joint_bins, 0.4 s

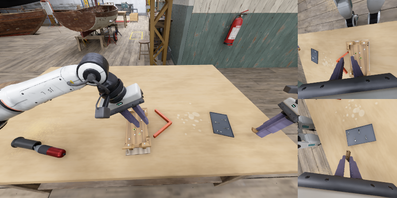R joints 63 84 -68 79 -72 90 -60, 380 -508 842, -4 34 -94, 80 -54 -24, 16. L joints 78 34 -70 115 -93 83 -95, 400 18 916, 5 -39 -92, -9 92 -39, 28. Torso joints 299. Base. Camera 153 -3 1274, 73 -2 -68, -3 -100 0

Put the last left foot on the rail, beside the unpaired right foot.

125 117 135 142 169 129 183 21 99 169 158 133 151 86 88 56 128 128 128 128
